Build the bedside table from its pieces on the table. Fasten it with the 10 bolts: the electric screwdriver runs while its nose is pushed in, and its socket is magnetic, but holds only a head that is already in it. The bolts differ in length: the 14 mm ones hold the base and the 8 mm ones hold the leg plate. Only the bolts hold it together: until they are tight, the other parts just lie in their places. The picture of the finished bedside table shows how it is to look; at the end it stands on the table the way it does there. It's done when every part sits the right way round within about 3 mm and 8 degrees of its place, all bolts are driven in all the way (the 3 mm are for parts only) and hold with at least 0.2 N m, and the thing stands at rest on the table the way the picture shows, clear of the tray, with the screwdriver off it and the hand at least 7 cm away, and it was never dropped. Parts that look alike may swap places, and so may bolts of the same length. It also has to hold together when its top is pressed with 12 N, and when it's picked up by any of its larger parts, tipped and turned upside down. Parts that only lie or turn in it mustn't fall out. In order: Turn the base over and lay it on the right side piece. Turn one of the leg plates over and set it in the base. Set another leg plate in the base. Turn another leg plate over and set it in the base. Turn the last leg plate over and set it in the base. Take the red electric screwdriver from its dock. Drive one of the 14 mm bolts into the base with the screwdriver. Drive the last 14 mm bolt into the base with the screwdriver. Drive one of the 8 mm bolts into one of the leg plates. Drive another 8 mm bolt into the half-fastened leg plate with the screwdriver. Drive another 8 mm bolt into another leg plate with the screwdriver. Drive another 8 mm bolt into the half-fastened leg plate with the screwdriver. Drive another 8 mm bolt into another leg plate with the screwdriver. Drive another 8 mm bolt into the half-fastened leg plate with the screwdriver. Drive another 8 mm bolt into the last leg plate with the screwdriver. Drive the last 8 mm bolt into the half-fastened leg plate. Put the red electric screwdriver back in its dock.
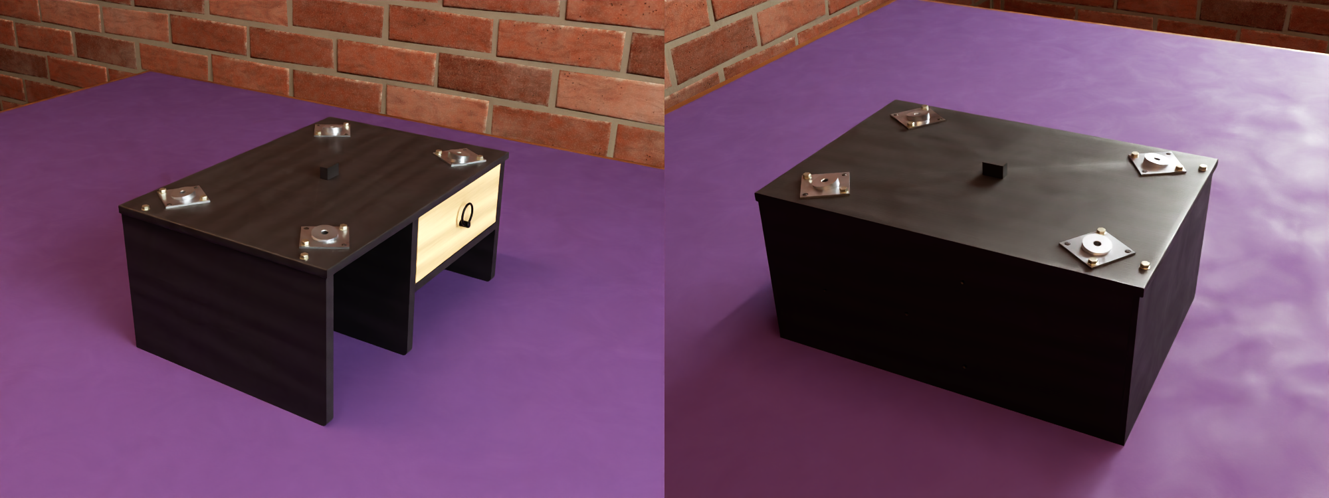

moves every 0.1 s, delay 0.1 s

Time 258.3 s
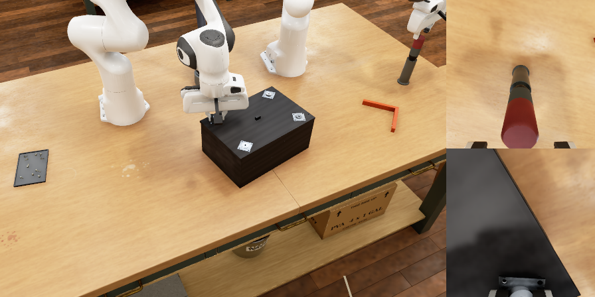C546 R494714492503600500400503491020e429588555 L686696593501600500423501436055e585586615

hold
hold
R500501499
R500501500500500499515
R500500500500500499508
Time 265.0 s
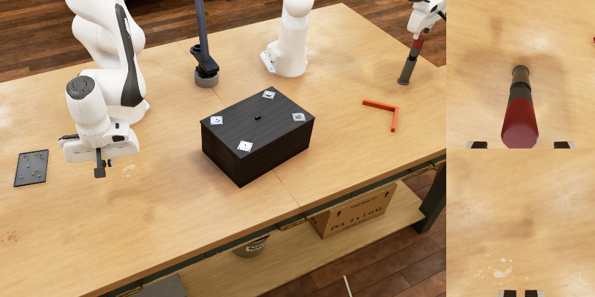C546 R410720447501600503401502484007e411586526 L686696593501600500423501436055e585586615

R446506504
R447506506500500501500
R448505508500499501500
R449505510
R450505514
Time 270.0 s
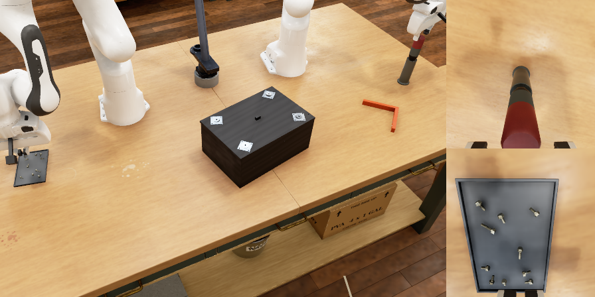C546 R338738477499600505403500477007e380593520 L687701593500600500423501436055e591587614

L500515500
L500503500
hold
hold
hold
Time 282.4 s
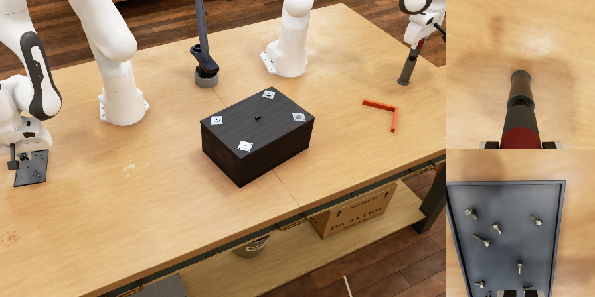C546 R338745476499600505402500480007e374597515 L687707593501600500423501436035e593588613

R500506500500501500500
hold
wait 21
R500501500
R500502500
R501503500
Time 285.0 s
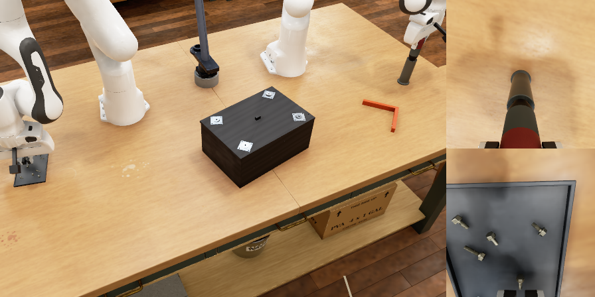C546 R338747476499600505402500480007e373598513 L687707593501600500423501436035e593588613

R500503500
R500503500
R499502500
R500502500
hold
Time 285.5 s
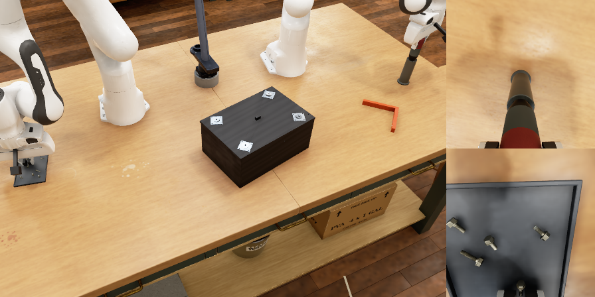C546 R338748476499600505402500480007e372599512 L687707593501600500423501436035e593588613

R500501500
R500501500
R500501500500500500497
hold
hold
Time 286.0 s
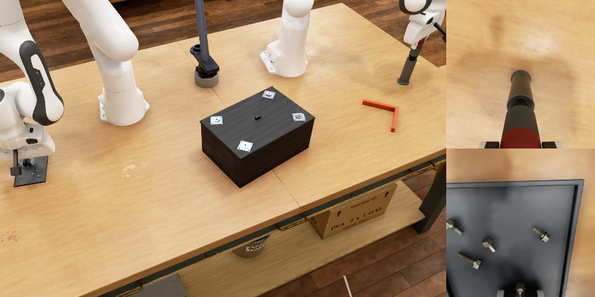C546 R338749476499600505402500480007e371600512 L687707593501600500423501436035e593588613

hold
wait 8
R500500500500500500497
R500497500
R501494500
R500488500500500500504
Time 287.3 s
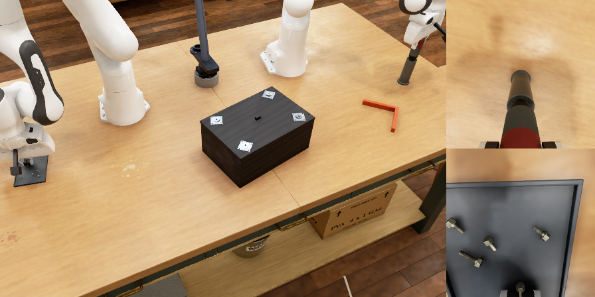C546 R338748476499600505402500480002e372599513 L687707593501600500423501436035e593588613

R500483500
R499484500
R500489500
R500495500
hold
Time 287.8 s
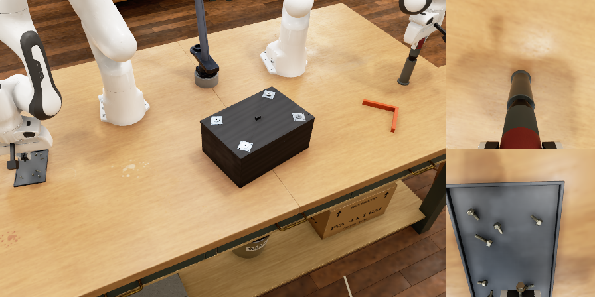C546 R338741476499600505402500480002e377595517 L687707593501600500423501436035e593588613

hold
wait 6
R500499500 L500499500
R501496499 L500496500
R503492497500499499500 L500491500
R509487491500496497500 L500484500
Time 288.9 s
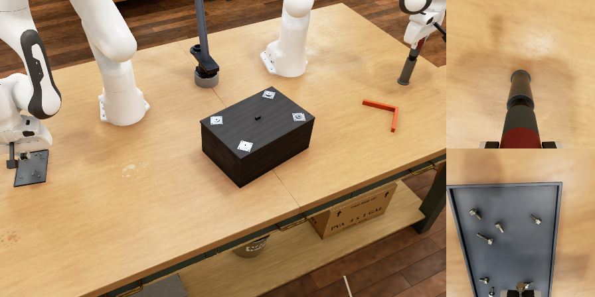C546 R339740475500600505402501480002e378594518 L687706593500600500423501436035e592587614

R517484484500493495500 L501477500
R526481476501489493500 L501471500
R532480471501487491500 L500469500
R538480469500486490500 L500469500
R542482471500487489500 L500469500
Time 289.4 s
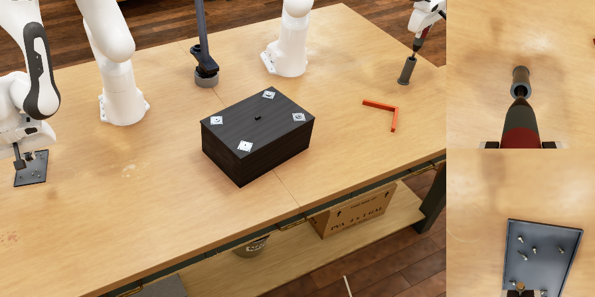C546 R353731463512599507409513462002e388590521 L687692593501600500423501436035e584586615

R545485473500488490500 L500469500
R545486476499488490500 L499469499
R546485478498488490500 L497468497500502501500
R547483481498489490500 L490469492500506501500
R549484484499490491500 L479474483501512502500
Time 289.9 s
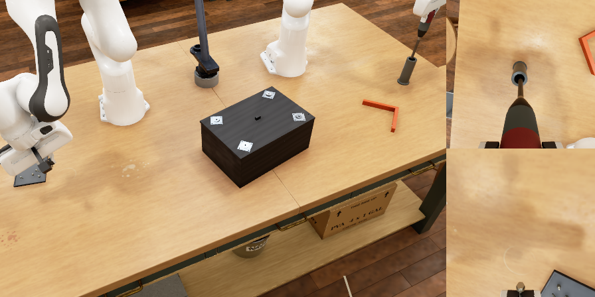C546 R377722451527596509423527443002e397588521 L685676592500600500421500439035e575585617

R549485487498490491500 L469481475501516503500
R549486490498490491500 L466488471501518504500e476500500
R549485493497490491500 L466491471500519504500
R550485495497490491500 L465493471500519504500
R550485497497491491500 L464493471500519503500
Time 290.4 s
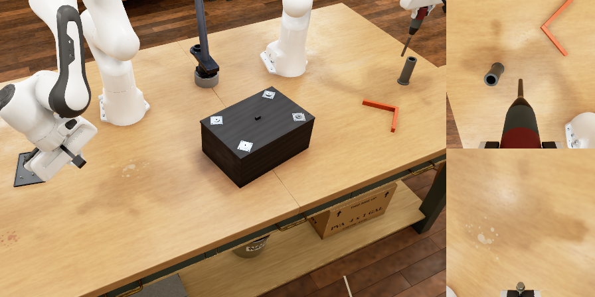C546 R400715447538592511437534430002e404587523 L670670579495600502407496464035e565585617

R551484499497491491500e522498511 L464492469500519503500
R551483502496490490500 L465491468499519504500
R551484504495490490500 L467491468499519505500
R549485507495491490500 L467491468499519504500
R548484509495491490500 L467492468499518504500
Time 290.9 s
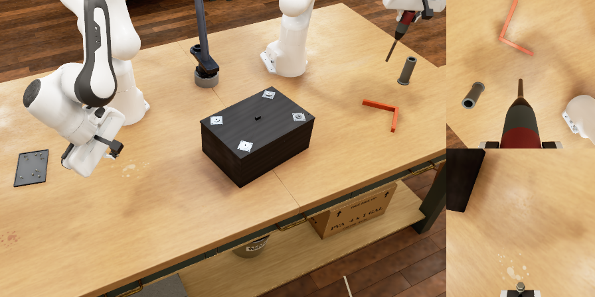C546 R429707448551585513459538417002e417586531 L650666562490599504401490501035e556586621

R547483511495490489500 L467492468498518504500e494501501
R547482514495490489500 L467492468498519505500
R546482516494490489500e517502524 L465492467498519504500
R546482516493490488500 L464493467498519504500
R545481514492490487500 L464493469498518504500
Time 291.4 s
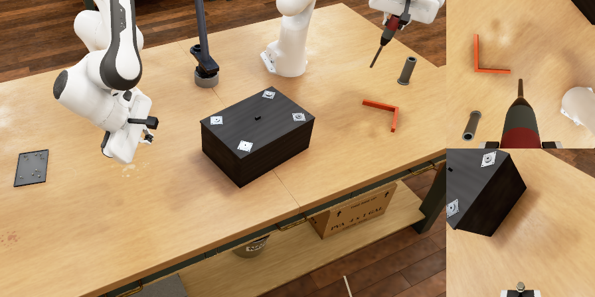C546 R454697455564576515482534407002e426586543 L632662545485599506408484534035e554586622

R545480513492490487500 L466492471498518505500
R545482512492491488500e506502516 L465491473497518505500
R544490511494493490500 L463492474497518505500
R539499509495495493500 L461493475497518505500
R529506506497497495500 L462494475497518505500
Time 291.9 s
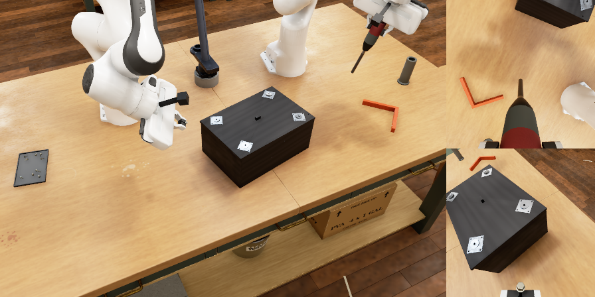C546 R477691461574565517502523403002e427587549 L613659531479597508426479563035e556586623

R519508504 L464493475496518505500
R511508502 L464492474496518505500
R506505501 L463491472496518505500
R502503500 L463491471496518505500e506499489
R500501500 L463491471496518505500
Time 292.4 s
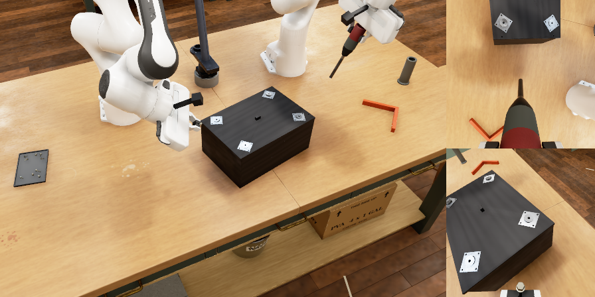C546 R483694462576563517503522402002e426587545 L594655517474596510453479585035e559585620

L464491471496518505500
L464492471495518506500
L464493471495517506500
L464493472495517505500
L465493472495517505500
